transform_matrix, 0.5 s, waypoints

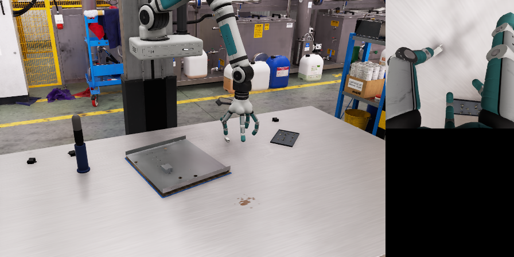R 533 231 47, 0 0 -100, 7 100 0, 109, tips 0 -63 147, 112 -37 130, 37 51 147, -37 50 147, -108 -35 134. Base. Camera 1702 -468 650, -85 35 -40, 38 93 0
matrix: -0.997 0.073 -0.001 0.533 0.073 0.997 0.003 0.231 0.001 0.003 -1.000 0.047; gripper: 0.109; thumb: 0.000 -0.063 0.147; index: 0.112 -0.037 0.130; middle: 0.037 0.051 0.147; ring: -0.037 0.050 0.147; little: -0.108 -0.035 0.134
base: 0.000 0.000 0.000

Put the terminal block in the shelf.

matrix: -0.997 0.074 0.001 0.531 0.074 0.997 0.005 0.235 0.000 0.005 -1.000 0.026; gripper: 0.110; thumb: 0.000 -0.062 0.147; index: 0.113 -0.036 0.129; ring: -0.037 0.051 0.147; little: -0.112 -0.036 0.130
